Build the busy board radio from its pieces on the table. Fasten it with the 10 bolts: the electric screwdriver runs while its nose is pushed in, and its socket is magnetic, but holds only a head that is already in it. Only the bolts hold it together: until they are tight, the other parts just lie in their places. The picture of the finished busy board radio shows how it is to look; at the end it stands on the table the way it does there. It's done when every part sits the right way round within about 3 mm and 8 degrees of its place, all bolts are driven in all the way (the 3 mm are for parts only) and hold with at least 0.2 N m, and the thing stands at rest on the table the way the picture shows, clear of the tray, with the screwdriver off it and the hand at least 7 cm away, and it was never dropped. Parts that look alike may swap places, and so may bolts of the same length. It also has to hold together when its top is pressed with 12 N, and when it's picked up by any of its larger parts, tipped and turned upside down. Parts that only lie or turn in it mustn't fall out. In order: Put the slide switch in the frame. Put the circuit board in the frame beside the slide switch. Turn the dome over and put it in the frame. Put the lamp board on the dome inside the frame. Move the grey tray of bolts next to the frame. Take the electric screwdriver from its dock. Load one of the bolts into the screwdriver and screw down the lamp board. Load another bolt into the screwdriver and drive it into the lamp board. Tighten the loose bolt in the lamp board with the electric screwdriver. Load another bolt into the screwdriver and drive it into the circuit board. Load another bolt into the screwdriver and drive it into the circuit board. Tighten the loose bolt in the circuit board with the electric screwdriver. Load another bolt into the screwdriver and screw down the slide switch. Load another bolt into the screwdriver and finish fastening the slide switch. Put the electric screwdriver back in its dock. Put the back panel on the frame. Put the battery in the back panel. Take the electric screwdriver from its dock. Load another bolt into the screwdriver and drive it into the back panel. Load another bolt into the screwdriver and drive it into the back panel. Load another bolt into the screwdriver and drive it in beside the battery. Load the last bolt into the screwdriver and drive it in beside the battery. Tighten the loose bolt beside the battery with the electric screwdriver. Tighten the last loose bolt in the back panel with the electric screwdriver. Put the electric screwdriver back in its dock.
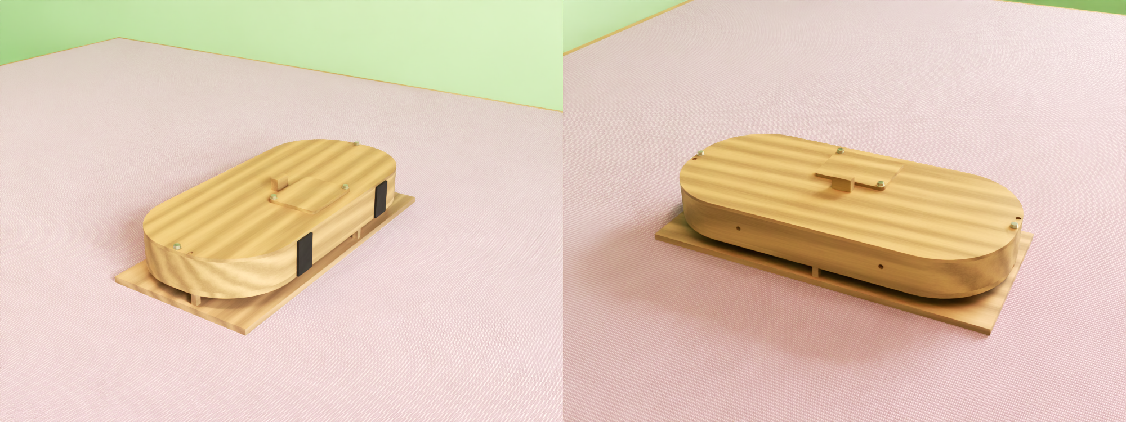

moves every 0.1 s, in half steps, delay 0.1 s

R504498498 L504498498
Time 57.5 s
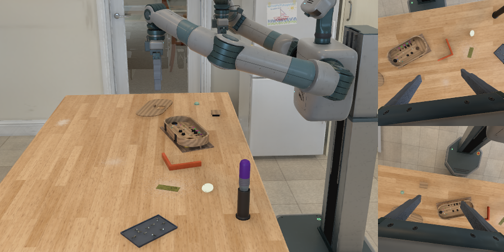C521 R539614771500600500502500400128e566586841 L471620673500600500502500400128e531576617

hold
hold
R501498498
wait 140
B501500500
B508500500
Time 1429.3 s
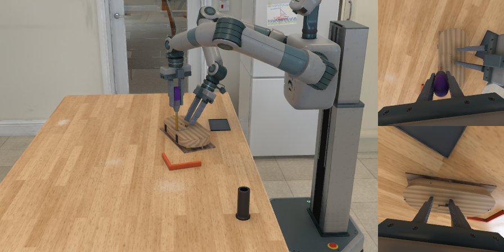C521 R500684739450584480538500407050e527577820 L487657718499600501585500552034e537567652

L504504498
L503506499
hold
L503508499
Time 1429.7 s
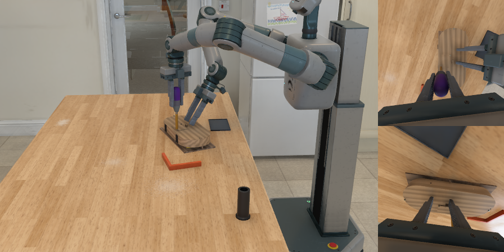C521 R500684739450584480538500407050e527577820 L487657718499600501585500552034e537567652

L503510499
hold
hold
hold
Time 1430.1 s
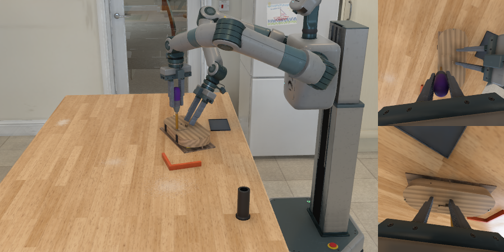C521 R500684739450584480538500407050e527577820 L487657719500600502585499552034e537568652

L500508496
L499508497
hold
hold
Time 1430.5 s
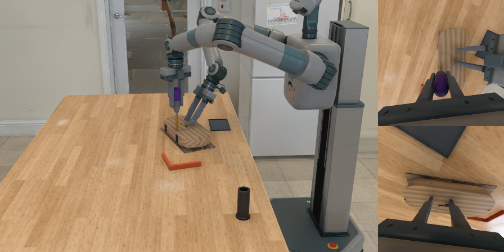C521 R500684739450584480538500407050e527577820 L487658718500600501585500552034e537568652

L501506498
hold
L501506498
hold
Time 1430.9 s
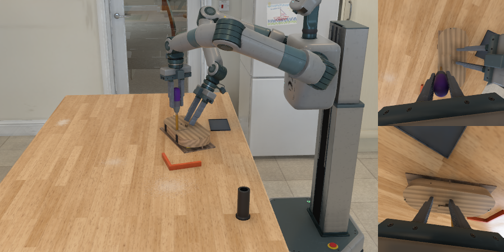C521 R500684739450584480538500407050e527577820 L487658718500600501585500552034e537568652

L501508498
hold
L503508499
Le497500505
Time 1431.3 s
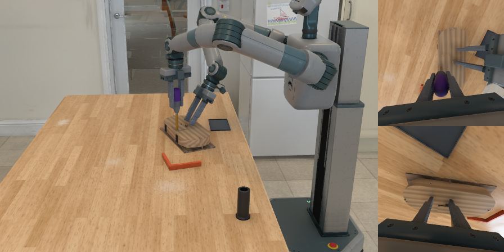C521 R500684739450584480538500407050e527577820 L487658718500600501585500552034e537568652

hold
L501506498
hold
hold
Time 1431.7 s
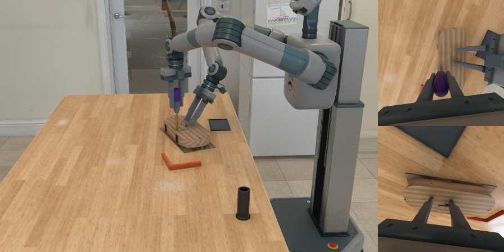C521 R500684739450584480538500407050e527577820 L487658718500600501585500552034e537567652

L501508498
hold
hold
hold
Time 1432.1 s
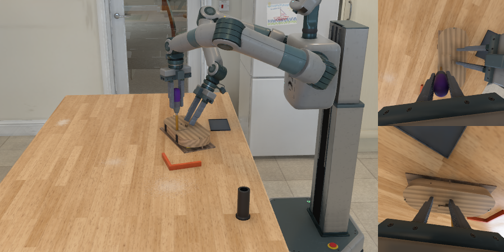C521 R500684739450584480538500407050e527577820 L487658718500600501585500552034e537568652

hold
L501502498
L501498498
L500496500
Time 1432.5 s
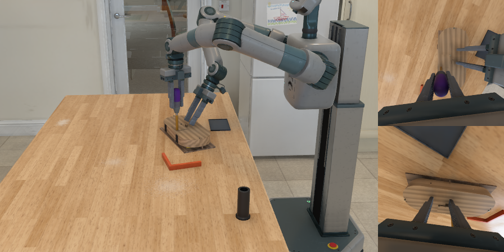C521 R500684739450584480538500407050e527577820 L487658718500600501585500552034e537568652

hold
hold
L501506498
L501508498
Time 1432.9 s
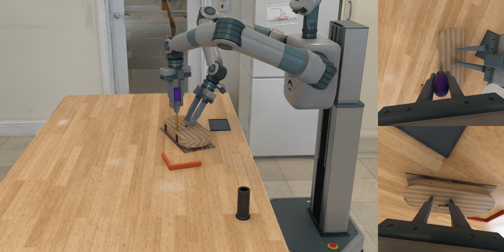C521 R500684739450584480538500407050e527577820 L487658718500600501585499552034e537567652

L501510498
hold
hold
hold
